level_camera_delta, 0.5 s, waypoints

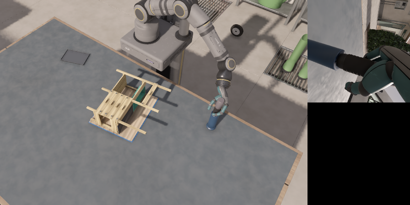R 276 992 682, -65 64 -40, 53 2 -84, 25, tips 13 20 105, 17 58 105, 4 57 105. Base. Camera 1138, 1 81 59, 100 -1 0

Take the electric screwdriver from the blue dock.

R500500500500500500486t499508500i500498500m500490500 B500500500
